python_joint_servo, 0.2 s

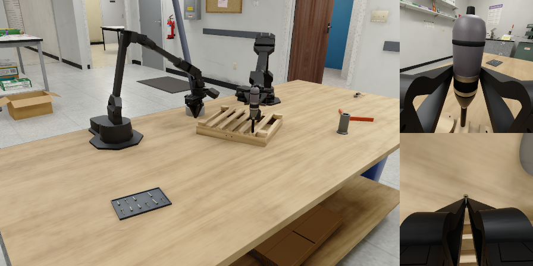R joints 81 14 109 0 57 58, 122 -92 42, 1 1 -100, -39 92 0, 2. L joints 54 33 91 2 -33 -3, 450 -69 173, 60 -80 -2, -80 -60 -1, 35. Camera 1199 -961 512, -71 59 -37, 64 77 0
right.servo_j([1.411, 0.236, 1.899, -0.006, 0.999, 1.011])
right.gripper.move(0.002)
left.servo_j([0.950, 0.577, 1.594, 0.035, -0.577, -0.044])
left.gripper.move(0.035)

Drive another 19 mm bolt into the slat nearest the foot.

right.gripper.move(0.000)
left.gripper.move(0.025)
